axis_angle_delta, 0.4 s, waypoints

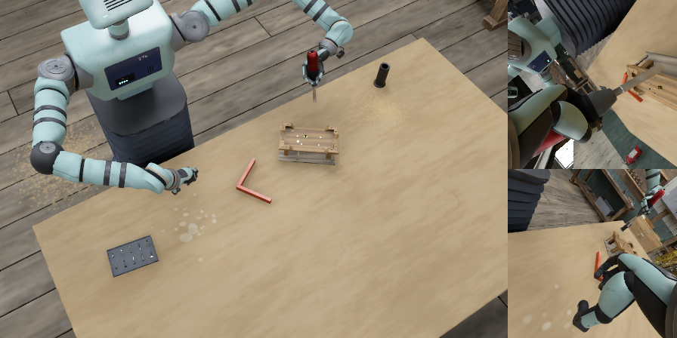R 496 -26 133, 1 0 -100, -23 97 0, 29, tips 14 11 92, 13 69 93, 5 36 62. L 432 500 249, 82 -46 -33, 54 83 17, 0, tips 13 -35 101, 18 -41 102, 4 -38 101. Base. Camera 1260 -231 1492, -44 27 -86, 51 86 0

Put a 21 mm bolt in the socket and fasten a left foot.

right position: 0.0 0.0 0.0; gripper: 0.8; thumb: 0.1 1.3 -0.2; index: 0.2 -1.4 -0.1; middle: 0.0 0.0 -0.1
left position: 0.0 0.0 0.1; rotation: 0.60 0.78 -0.17 0.3; thumb: 0.3 -1.8 -0.8; index: -0.2 1.8 -1.0; middle: 0.0 0.2 -0.1
base: 0.0 0.0 0.0
